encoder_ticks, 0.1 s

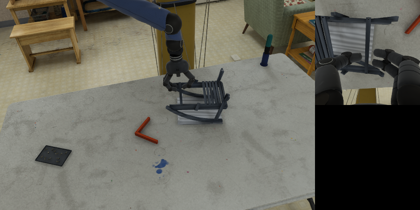R joints 87 40 -105 95 -69 -3 -111, 790 -223 158, 3 7 -100, -25 -97 -8, 26, tips 0 -25 159, 15 24 160, -15 23 160. Torso joints 838. Base. Camera 1864 -511 1038, -74 11 -66, 21 98 -7
3035,2498,849,3132,1267,2012,789,26,0,-25,159,15,24,160,-15,23,160,838,0,0,2048

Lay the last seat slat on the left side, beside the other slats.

3044,2466,837,3117,1228,2006,810,26,0,-25,159,15,24,160,-15,23,160,838,0,0,2048
